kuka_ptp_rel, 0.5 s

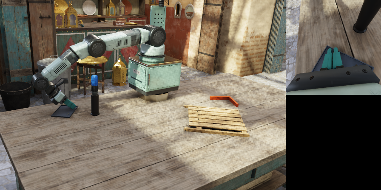R joints 91 90 -8 37 7 98 -3, -32 -518 21, 3 71 -70, 100 -5 0, 6. Camera 1391 -1048 645, -77 54 -35, 56 83 4

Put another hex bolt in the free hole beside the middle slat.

PTP_REL {A1 0.53, A2 -2.59, A3 0.06, A4 3.40, A5 0.75, A6 -0.71, A7 0.84}
GRIP(0.1)
